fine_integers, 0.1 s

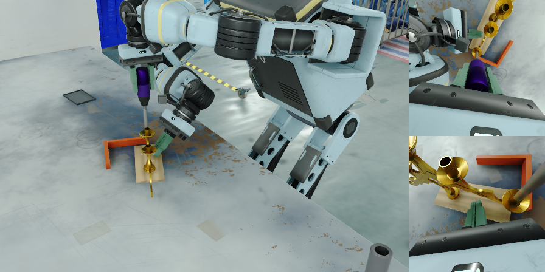R 513 9 781, 72 2 -69, 3 -100 -1, 0. L 509 -59 960, 0 2 -100, 99 -17 -1, 36. Base. Camera 1000 1012 1442, -48 -73 -48, -84 54 1
51348,926,78126,-28775,-328,-12225,0,50909,-5860,96031,-23877,-20120,-178,3647,0,0,0

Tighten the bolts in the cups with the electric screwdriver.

51287,789,77340,-28919,-376,-11998,500,50986,-5803,95626,-23853,-20101,-179,31,-20,2,1
